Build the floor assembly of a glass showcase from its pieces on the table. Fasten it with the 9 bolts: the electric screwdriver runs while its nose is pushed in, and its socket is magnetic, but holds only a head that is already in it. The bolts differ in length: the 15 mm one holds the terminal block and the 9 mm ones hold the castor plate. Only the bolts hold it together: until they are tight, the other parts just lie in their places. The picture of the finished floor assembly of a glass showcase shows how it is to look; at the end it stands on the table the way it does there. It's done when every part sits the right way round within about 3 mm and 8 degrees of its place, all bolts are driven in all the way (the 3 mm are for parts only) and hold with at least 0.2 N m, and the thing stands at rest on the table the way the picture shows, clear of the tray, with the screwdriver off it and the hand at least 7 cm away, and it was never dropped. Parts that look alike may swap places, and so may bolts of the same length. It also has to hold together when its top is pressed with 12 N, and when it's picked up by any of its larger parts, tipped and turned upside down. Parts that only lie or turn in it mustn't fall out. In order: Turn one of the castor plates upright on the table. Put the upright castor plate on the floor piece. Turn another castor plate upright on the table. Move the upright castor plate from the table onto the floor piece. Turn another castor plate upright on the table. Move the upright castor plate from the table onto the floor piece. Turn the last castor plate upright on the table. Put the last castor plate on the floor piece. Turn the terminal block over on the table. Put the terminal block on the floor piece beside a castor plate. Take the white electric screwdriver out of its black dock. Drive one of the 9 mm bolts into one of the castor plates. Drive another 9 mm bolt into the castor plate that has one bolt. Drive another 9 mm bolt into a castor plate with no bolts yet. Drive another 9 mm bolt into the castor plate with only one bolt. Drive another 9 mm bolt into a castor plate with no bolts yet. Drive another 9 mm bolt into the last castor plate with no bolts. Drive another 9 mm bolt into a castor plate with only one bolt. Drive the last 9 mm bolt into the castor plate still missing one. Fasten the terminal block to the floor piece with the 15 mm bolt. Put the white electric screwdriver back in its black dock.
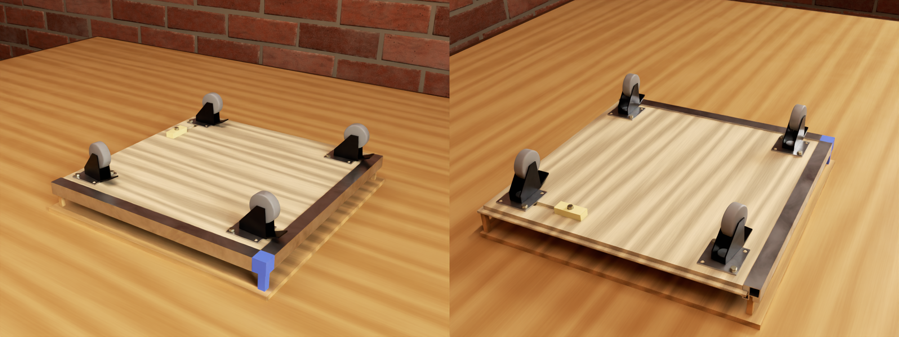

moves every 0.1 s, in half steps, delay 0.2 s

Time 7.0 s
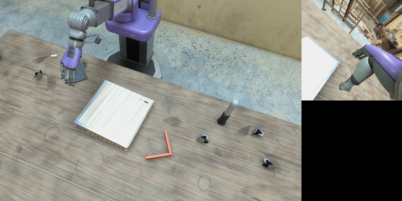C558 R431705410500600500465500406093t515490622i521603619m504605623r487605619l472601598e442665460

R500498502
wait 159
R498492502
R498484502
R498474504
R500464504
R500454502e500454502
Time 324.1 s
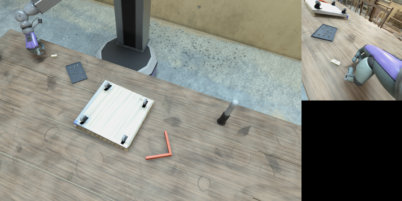C558 R348769502531595503512500401007t518529604i518566605m507536586r491532578l482533570e346715541

R538516503
R536520503
R528524502
R518522504
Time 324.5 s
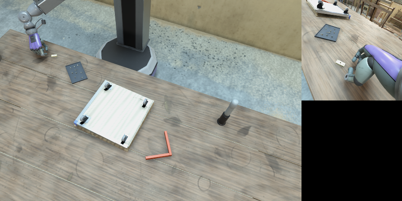C558 R355772502531595504513500401007t518529604i518566605m507536586r491532578l482533570e352718542

R510518503
R504512502
R502506500
hold
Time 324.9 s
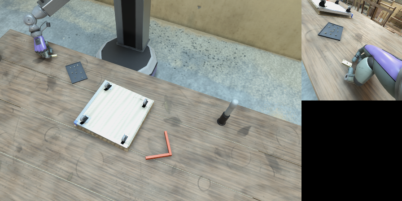C558 R358777503531595504513500401007t518529604i518566605m507536586r491532578l482533570e354721542

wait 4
Rt500502500i500498499
Rt500505500i501495499
hold
Ri501495499
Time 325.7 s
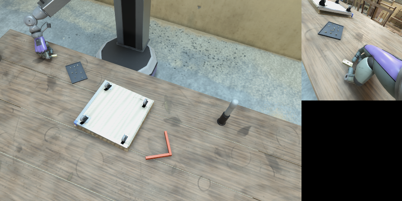C558 R358777503531595504513500401005t518530604i518565605m507536586r491532578l482533570e354722542

Ri500495499
Rt500501500i500495499
Rt500502500i501496499
Rt500503500i501496499
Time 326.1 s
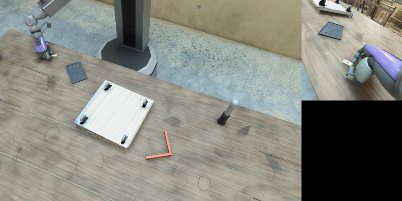C558 R358777503531595504513500401000t518535604i519559604m507536586r491532578l482533570e354722542

Rt500501500i500499500
Rt500502498i500497498m500499499r500499498l500499499
Rt501504497i501495497m500498496r500499496l501499496
Rr500499496
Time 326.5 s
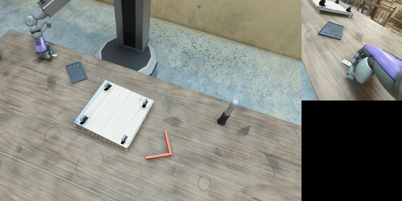C558 R358777503531595504513500401000t518535604i519557604m507536586r491532578l482533570e354722542

Rt500505497i501494497m500498496r500499496l502499496
Rm500498496r500499496l501499496
Rm500498496r500499496l501499496
Rm500499496r500499496l501499496
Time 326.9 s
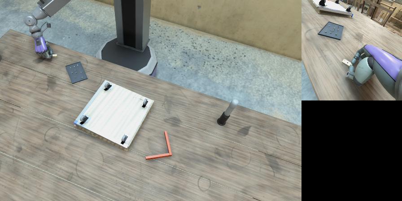C558 R358777503531595504513500401000t518536604i519557604m507534582r492530573l483531565e354722542

Rm500499496r500499496l501500496
Rm500499496r500499496
Rm500499496r500499496l500500498
R500492500m500499496r500500496l500500498
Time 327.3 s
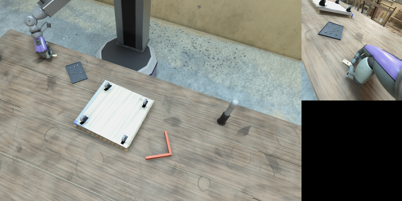C558 R358777503531595504513500401000t518536605i519557604m507532576r492529568l484530560e354721542

R500484500500504500500m500500497r500500496
R500486500500516500500m500500497l500501499
R500494502500528500500m500501498r500500497
R502498504500536500500m500501498
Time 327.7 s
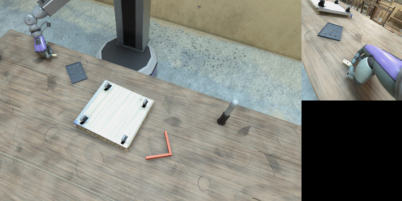C558 R358775502531595502508500400000t518536605i519557604m507532572r492528565l484531557e355720543

R502498504500536500500
R502498504500536500500
R502498504500536500500
R504498502500534504500
